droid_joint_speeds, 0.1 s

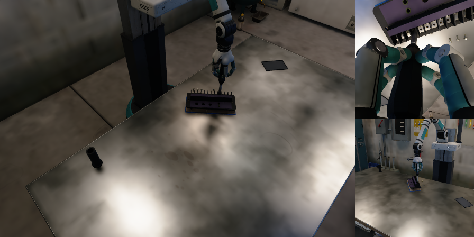R joints 9 45 99 5 33 -157, 608 -77 200, 4 4 -100, -81 58 -1, 26, tips 0 -22 143, 15 -5 143, 4 17 142, -19 15 144, -24 -11 145. Torso joints 832. Base. Camera 1103 -917 973, -45 47 -76, 73 69 -1

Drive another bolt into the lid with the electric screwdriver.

[0.01, 0.01, 0.00, 0.00, -0.01, -0.01, 0.93, 0.000, 0.000, 0.000, 0.000, 0.000, 0.000, 0.000, 0.000, 0.000, 0.000, 0.010, 0.010, 0.000, 0.000, 0.010, 0.000, 0.000, 0.000, 0.00]
